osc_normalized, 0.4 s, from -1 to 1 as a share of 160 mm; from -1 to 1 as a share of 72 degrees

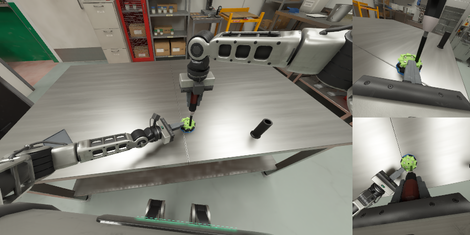R 473 -31 185, 0 -1 -100, 20 -98 1, 30. L 463 12 45, 56 -80 -21, -82 -58 0, 0. Base. Head 5 50. Camera 116 7 512, 64 6 -77, 9 -100 0

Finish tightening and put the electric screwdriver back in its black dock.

[-0.005, 0.001, 0.195, 0.000, 0.000, 0.000, 0.65, 0.001, 0.000, 0.006, 0.000, 0.000, 0.000, 0.99, 0.000, 0.000, 0.000, 0.000, 0.000]
